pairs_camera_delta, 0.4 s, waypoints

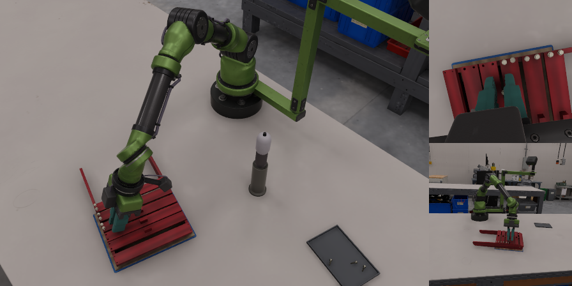R -229 188 990, -30 76 58, -45 -65 61, 14. Camera 910, 0 -68 -73

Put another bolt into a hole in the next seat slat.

position x=+1 y=-2 z=-4 rotation rx=+0.0 ry=-0.7 rz=-1.4
